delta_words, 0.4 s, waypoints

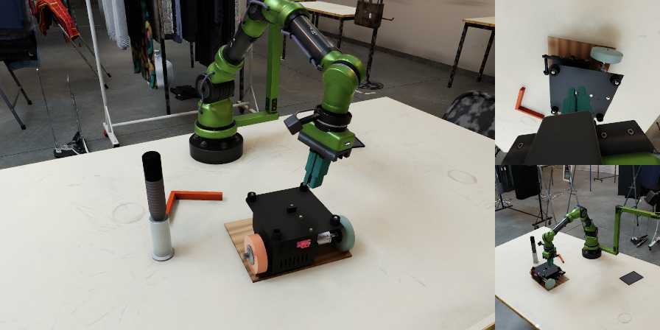R 142 402 667, -14 99 3, 62 11 -77, 6. Camera 557, 1 49 87, 100 -2 0

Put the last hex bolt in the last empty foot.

R left 42 down 12 near 72 tipnear 10 cw 9 tipleft 6 close 6
